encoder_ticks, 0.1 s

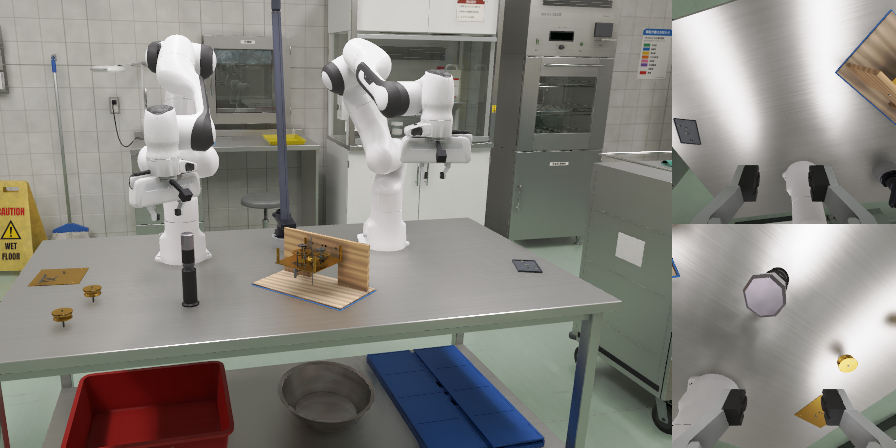R joints -13 -27 7 159 5 48 -43, 416 -398 250, 0 1 -100, 55 -84 -1, 58. L joints -53 -31 50 135 25 68 -31, 499 341 349, 0 1 -100, -23 -97 -1, 38. Camera 2079 -364 663, -93 25 -26, 25 97 2
1902,1741,2126,3856,2107,2596,1556,58,1440,1692,2617,3590,2335,2820,1691,38

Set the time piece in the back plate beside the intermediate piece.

1839,1754,2090,3858,2074,2581,1577,58,1440,1692,2617,3589,2335,2820,1691,38
